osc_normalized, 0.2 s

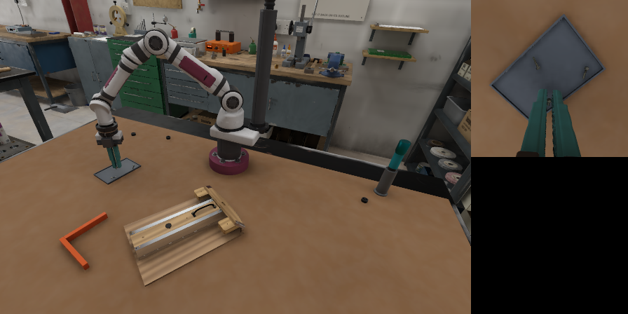R 254 -364 42, 2 0 -100, -53 85 -1, 6. Camera 785 336 599, -78 -30 -55, -39 92 4

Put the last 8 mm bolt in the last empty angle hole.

[0.057, 0.063, 0.203, -0.125, 0.037, 0.116, 0.91]
